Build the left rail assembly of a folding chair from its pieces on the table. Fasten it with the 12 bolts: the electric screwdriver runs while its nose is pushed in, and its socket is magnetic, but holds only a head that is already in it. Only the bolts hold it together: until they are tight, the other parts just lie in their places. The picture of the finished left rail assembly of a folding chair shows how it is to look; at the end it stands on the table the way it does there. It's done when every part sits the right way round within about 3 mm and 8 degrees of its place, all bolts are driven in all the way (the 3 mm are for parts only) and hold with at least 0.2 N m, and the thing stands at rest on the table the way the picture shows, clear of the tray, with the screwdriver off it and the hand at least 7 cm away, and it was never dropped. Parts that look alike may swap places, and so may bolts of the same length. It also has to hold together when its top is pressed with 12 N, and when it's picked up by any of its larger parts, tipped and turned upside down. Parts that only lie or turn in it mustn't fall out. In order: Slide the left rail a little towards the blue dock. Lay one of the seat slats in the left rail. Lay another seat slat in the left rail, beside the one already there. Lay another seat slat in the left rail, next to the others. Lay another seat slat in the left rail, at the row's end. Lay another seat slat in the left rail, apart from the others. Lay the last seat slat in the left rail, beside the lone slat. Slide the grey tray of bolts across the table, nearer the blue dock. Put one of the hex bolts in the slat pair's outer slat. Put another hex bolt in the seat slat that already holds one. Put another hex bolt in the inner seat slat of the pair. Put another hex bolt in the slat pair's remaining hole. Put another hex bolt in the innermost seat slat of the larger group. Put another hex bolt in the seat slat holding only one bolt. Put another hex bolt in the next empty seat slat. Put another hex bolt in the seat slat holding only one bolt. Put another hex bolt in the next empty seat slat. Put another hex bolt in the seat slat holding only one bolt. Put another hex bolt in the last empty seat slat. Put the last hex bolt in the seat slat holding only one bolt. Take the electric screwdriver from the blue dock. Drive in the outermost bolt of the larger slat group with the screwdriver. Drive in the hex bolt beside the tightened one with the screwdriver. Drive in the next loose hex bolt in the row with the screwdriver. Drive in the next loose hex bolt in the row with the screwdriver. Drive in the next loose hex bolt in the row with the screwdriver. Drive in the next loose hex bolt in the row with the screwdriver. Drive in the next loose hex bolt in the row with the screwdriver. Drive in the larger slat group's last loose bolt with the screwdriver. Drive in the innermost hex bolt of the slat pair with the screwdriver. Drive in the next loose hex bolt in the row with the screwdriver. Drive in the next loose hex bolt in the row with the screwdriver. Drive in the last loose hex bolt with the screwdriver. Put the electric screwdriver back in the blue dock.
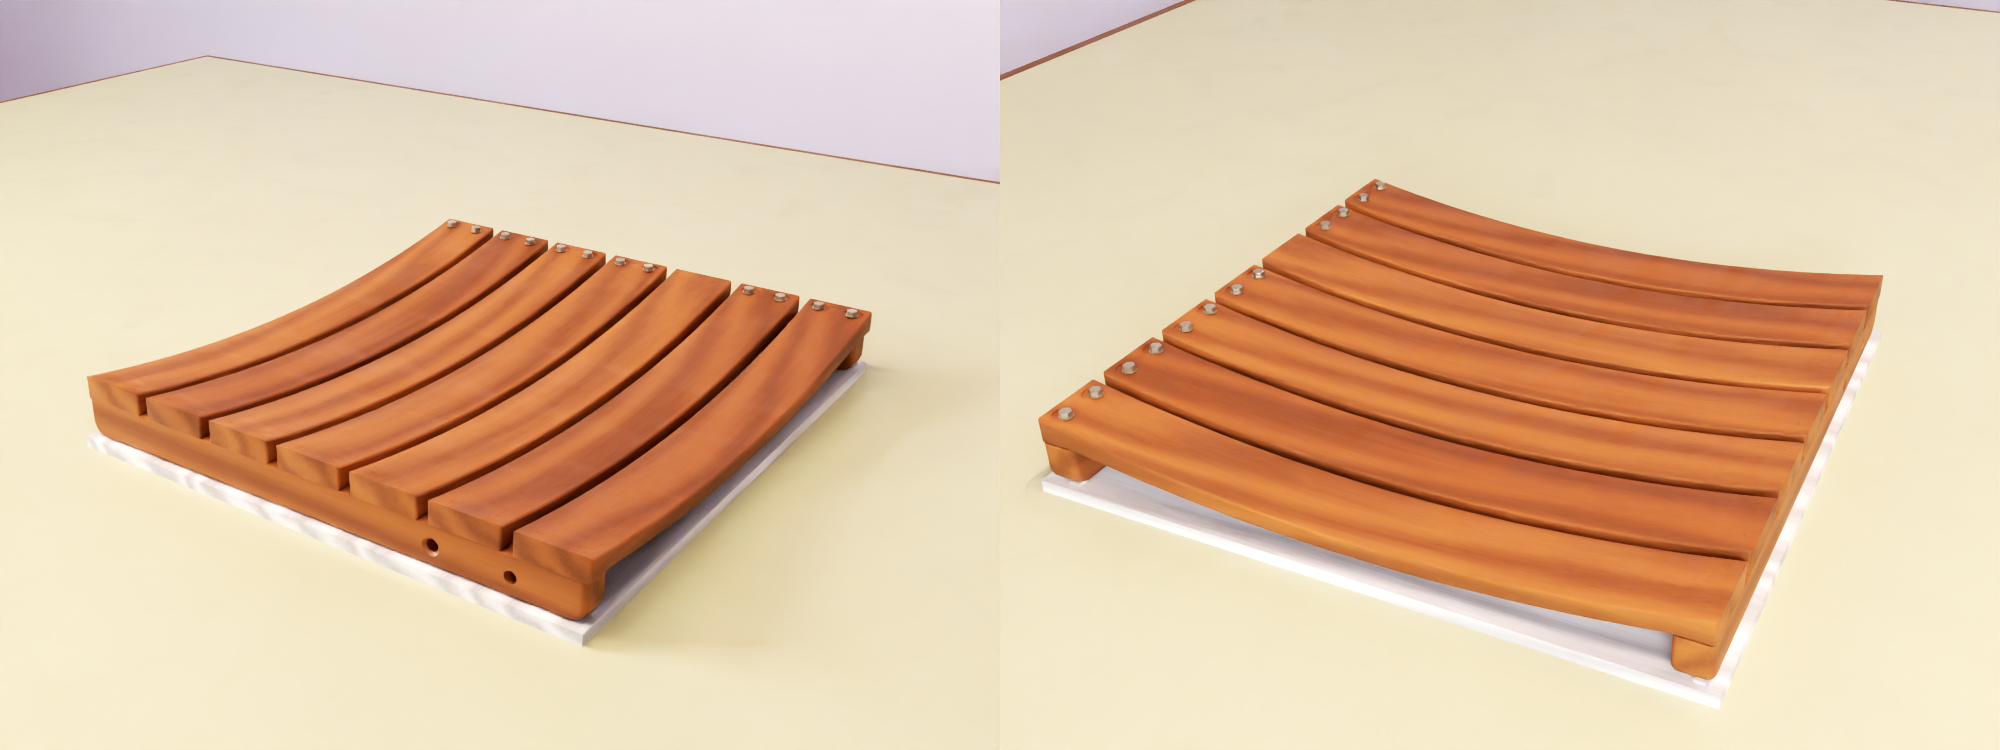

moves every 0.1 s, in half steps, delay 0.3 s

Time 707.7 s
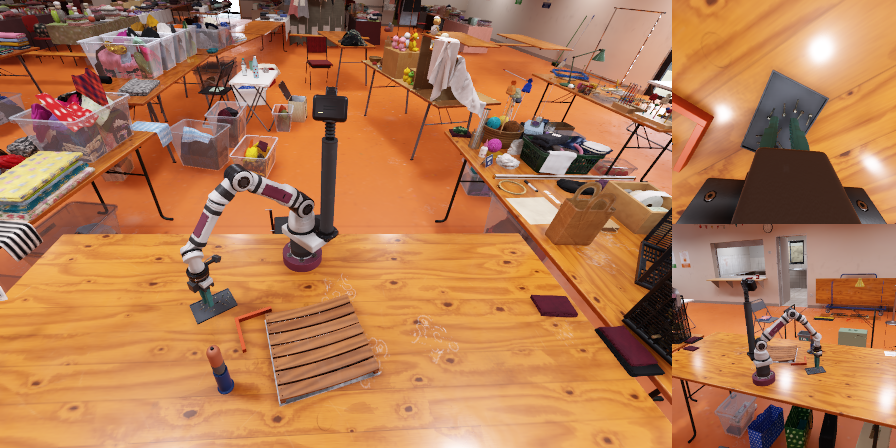C538 R394736429500600500416500555016

R500514500
R500518500
R500518500
R500516500
R500512500
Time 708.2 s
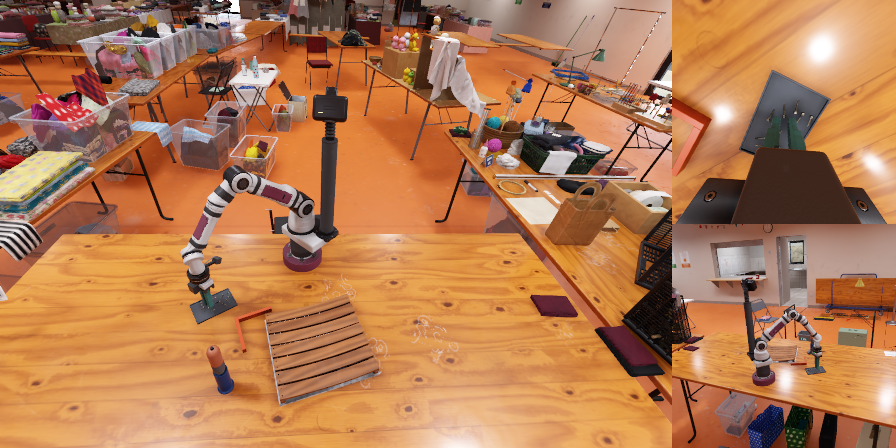C538 R394739429500600500417500556010

R500508500
hold
R500504500500498500490
hold
hold
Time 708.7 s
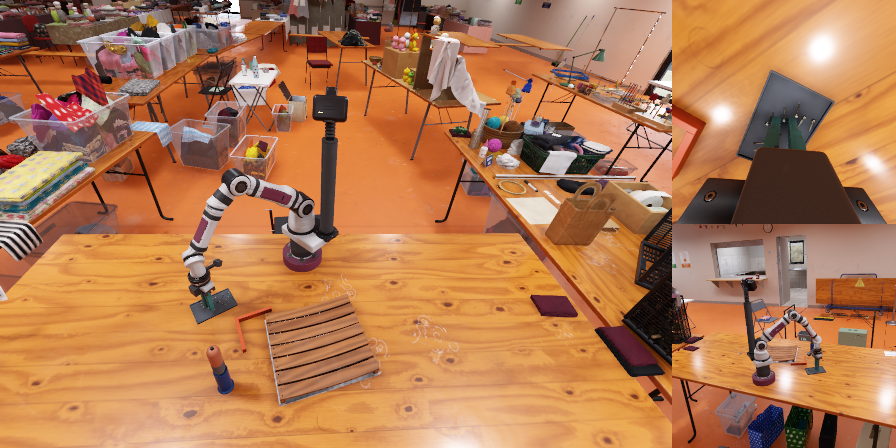C538 R394741429500600500417500556010

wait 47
R501500502
R501496502
R504486501501502498500
R511474499502506494500
R525466495502514486500
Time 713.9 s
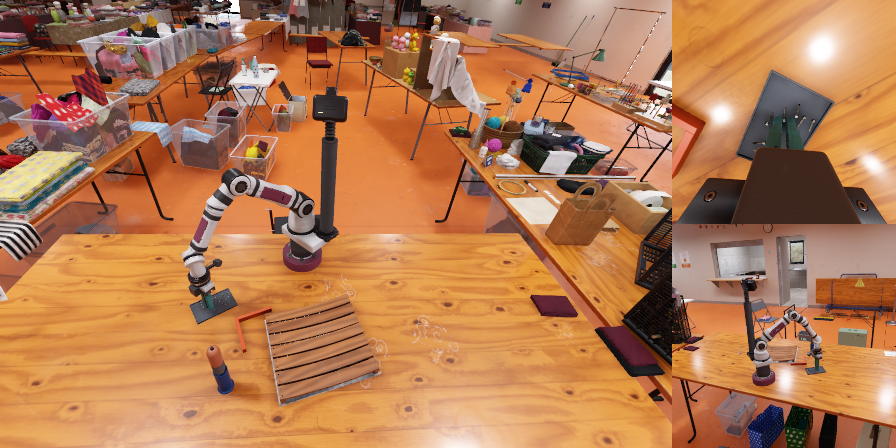C538 R394741429500600500416500555006

R542464492503524476500
R560470489504532466500
R576480485507540458500
R584486484507546450500
R587486483508548446500
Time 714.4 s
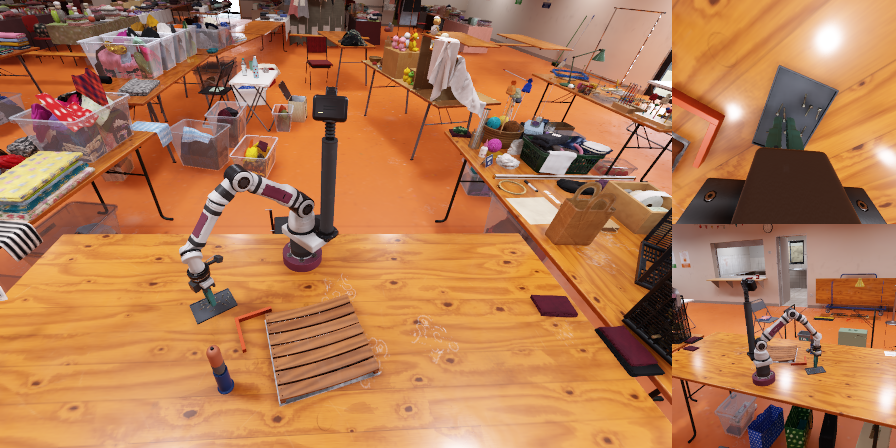C538 R399735428509600501423506563006

R583486481509546444500
R579486482511544443500
R574486483512542441500
R572484482514542440500
R568482483514540440500
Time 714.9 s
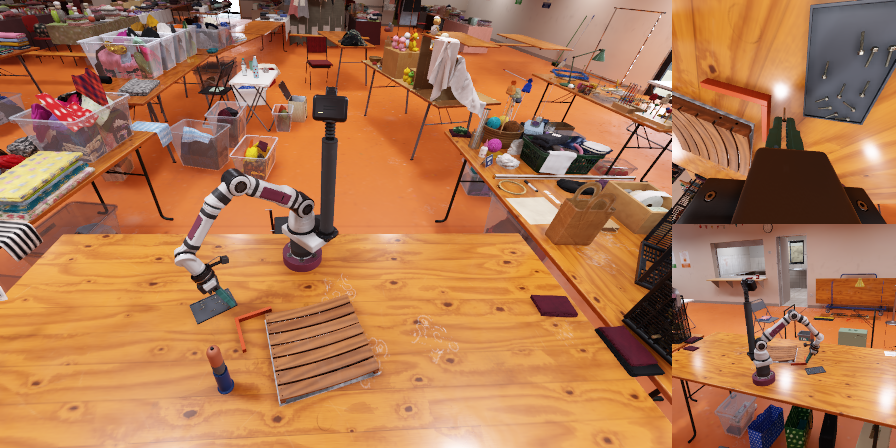C538 R422730424553585496465527590006

R563480484514538440500
R559482485517534438500
R557482484519532439500
R551486484519530443500
R540496487517524453500
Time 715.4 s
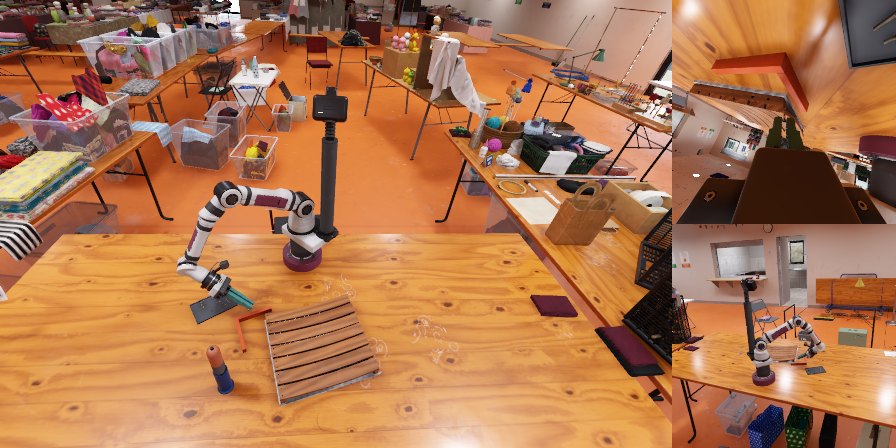C538 R438726420583553482508521597006

R528504490511518464500
R519512493507512477500
R511514497506508487500
R504512499
R501508498
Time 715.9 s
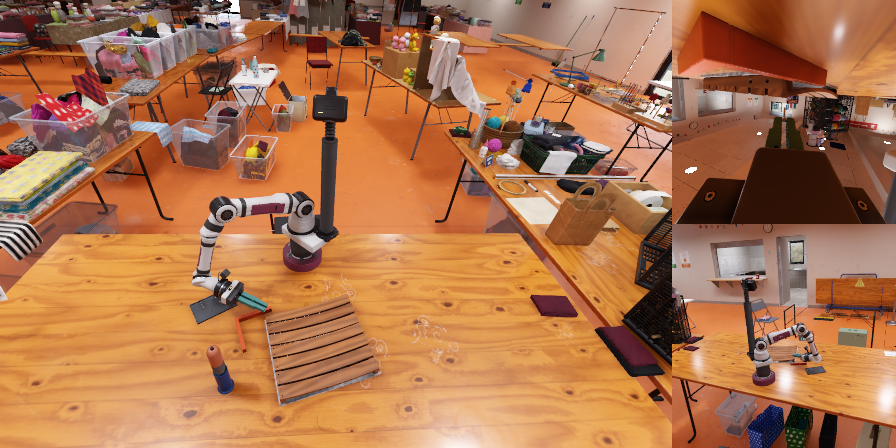C538 R450723416593516466535497594006

hold
R500502500
hold
hold
hold
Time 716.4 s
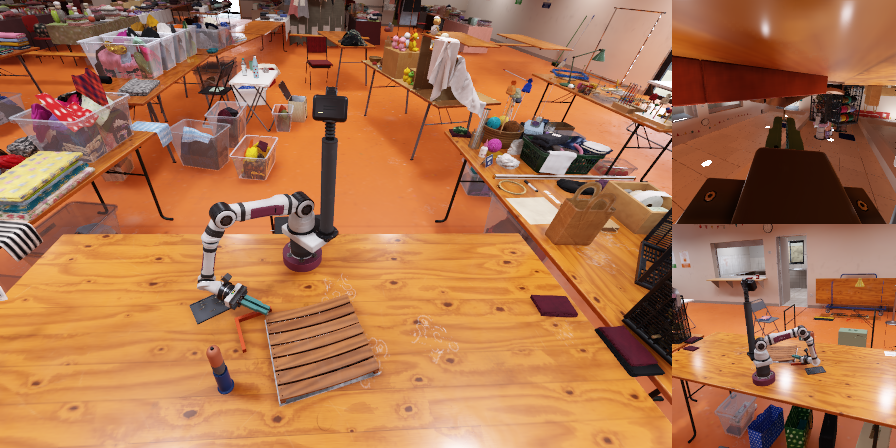C538 R451726416592512463538492592006

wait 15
R499502502499500498500
R498502501497500497500
hold
R498500499
R498502499
R498504499
hold
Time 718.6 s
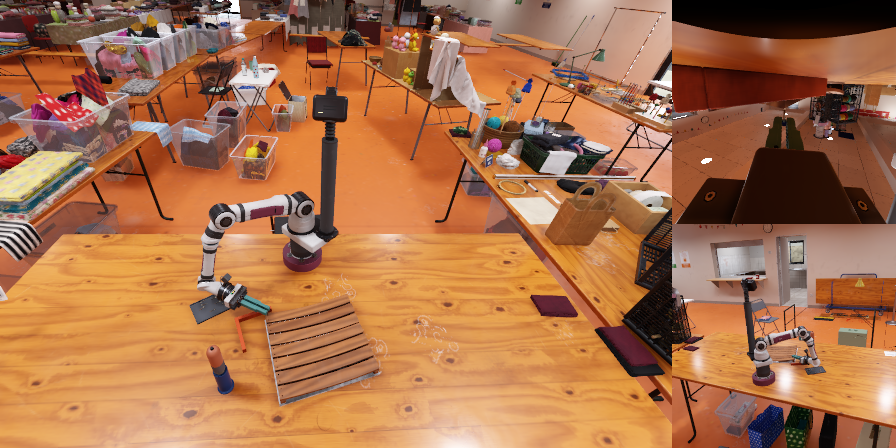C538 R451726416592510463537493592006

R500504500
R500506500
hold
hold
R502506501
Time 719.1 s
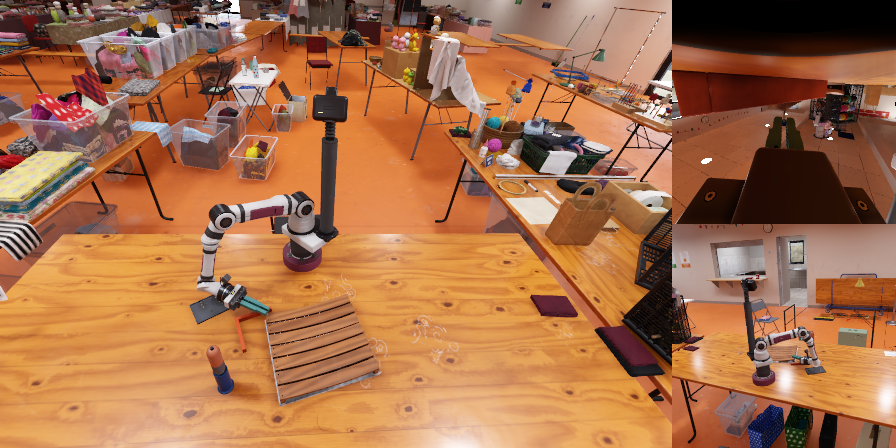C538 R451727416592510463537493592006

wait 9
R502504501
R502500501
R502498501
R500496500499500502500
hold
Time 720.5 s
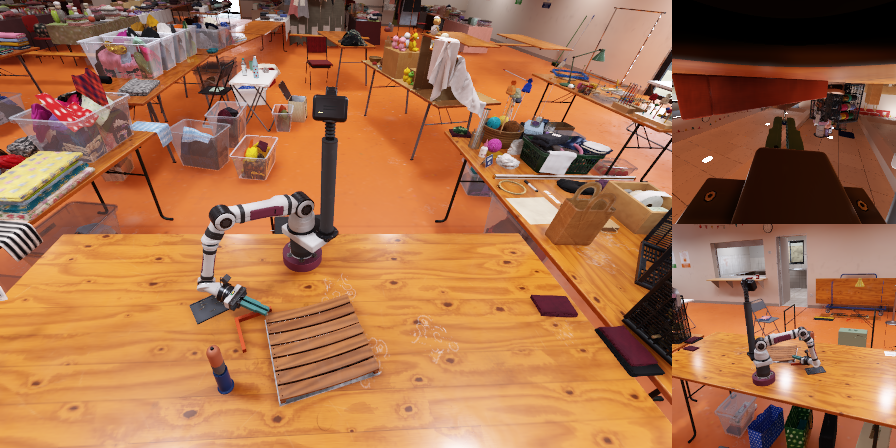C538 R450727416592510463538493592006

R500500500499500502500
R502504501
R500506500
R500506500
hold
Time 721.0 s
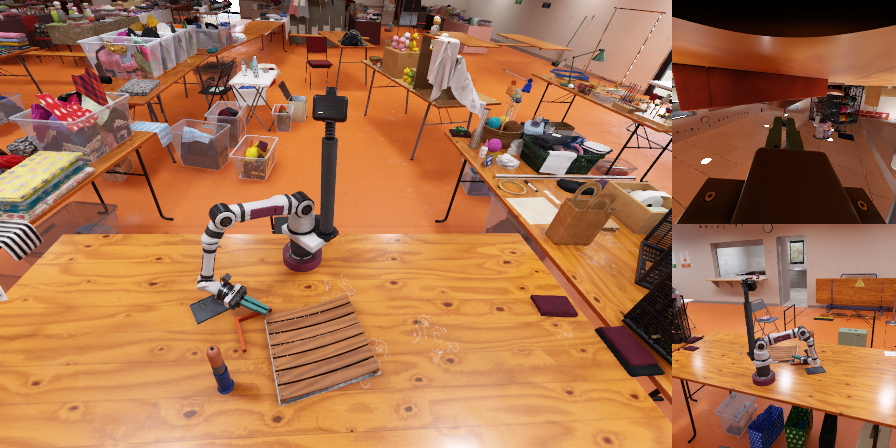C538 R451727416592511463538494592006

R500502500
hold
hold
hold
hold
hold
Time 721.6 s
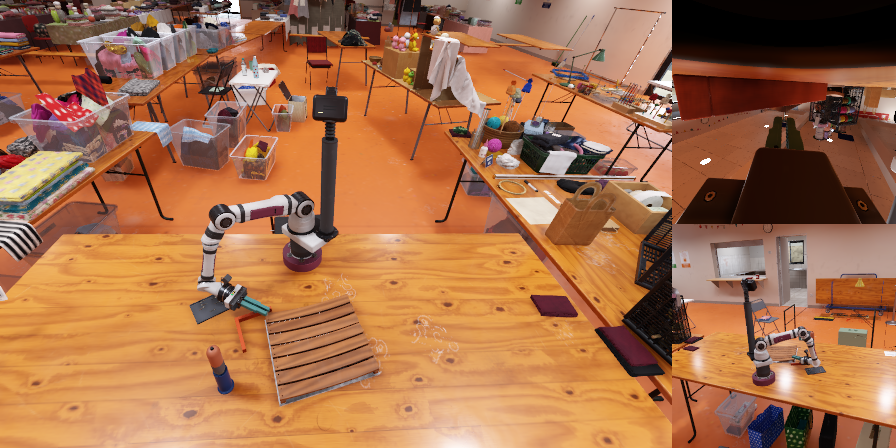C538 R451728416592511463538494592006

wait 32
R500504500499500504500
R500508500
R500506500499500504500
R500502500499500502514
R500500500500500500510
hold
hold
hold
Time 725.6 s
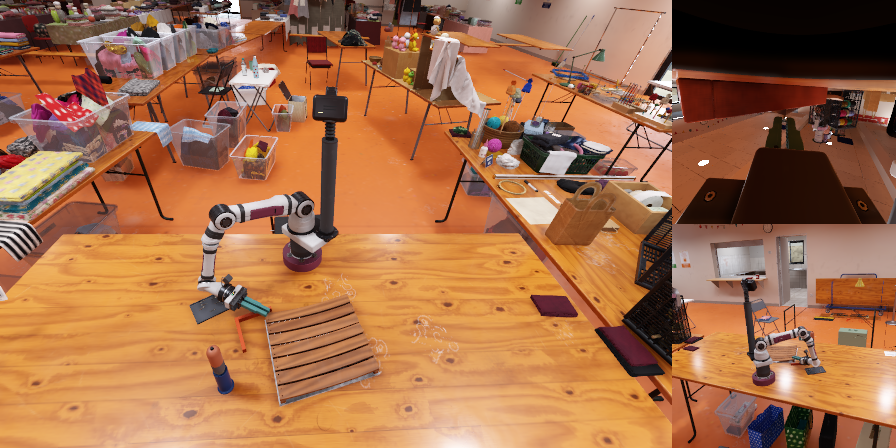C538 R451729416592513463538496592006

R498500501
R495496503
R491490503
R486484504499498502500
R479480506499494510500
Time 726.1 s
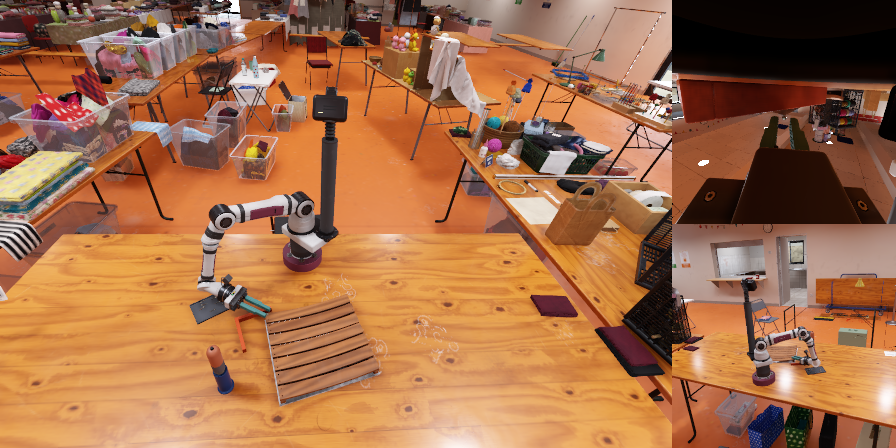C538 R450729416592513463538495592016

R475480507498490520500
R470488508496486532500
R465498510495480543500
R456506514497474551500
R449512516497470558500
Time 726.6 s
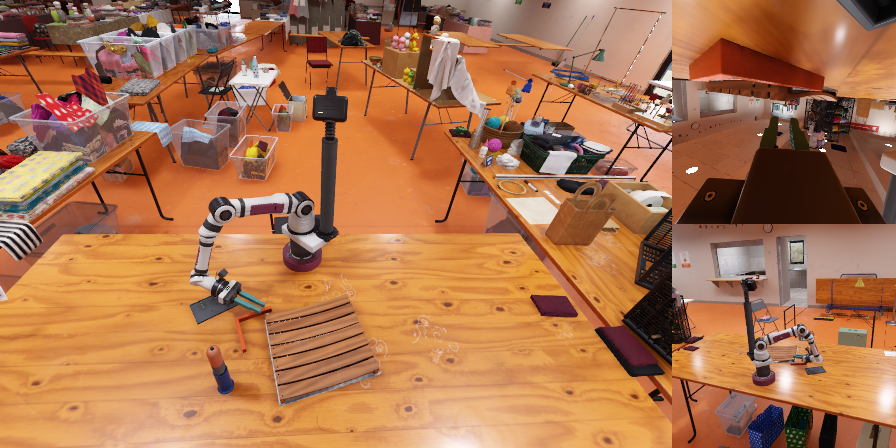C538 R446724417592522468533500594016

R445516517496468561500
R439518515498468562500
R435518514500468563500
R433516513498468562500
R427514513497468564500
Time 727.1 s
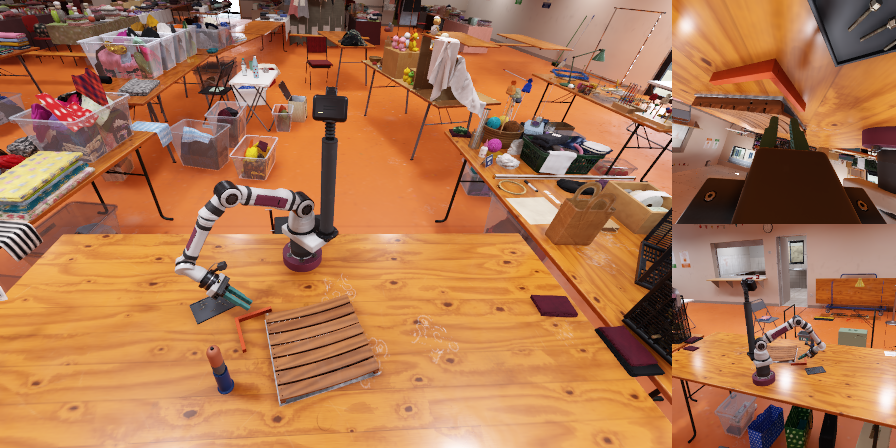C538 R433727421576564487505514599016

R422514516497468564500
R420514515496468560500
R423516514496470555500
R436518510497476545500
R453518504496482534500
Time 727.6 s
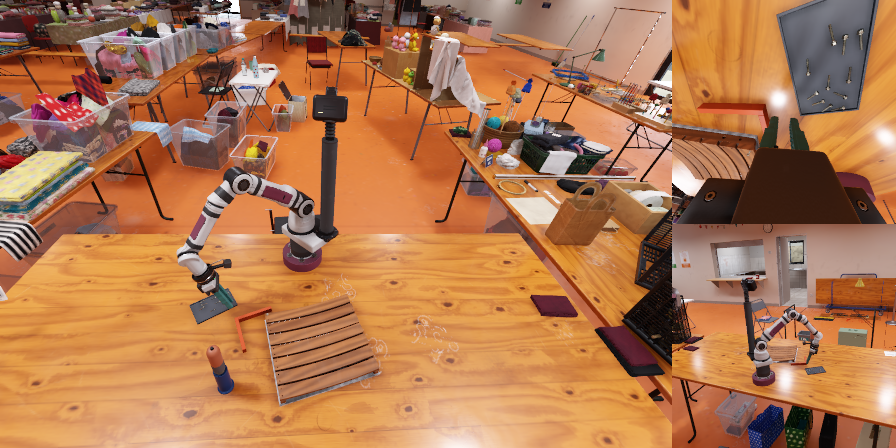C538 R414731425532595501470509595016

R472516502498488520500
R487512502499494510500
hold
R499504502
hold
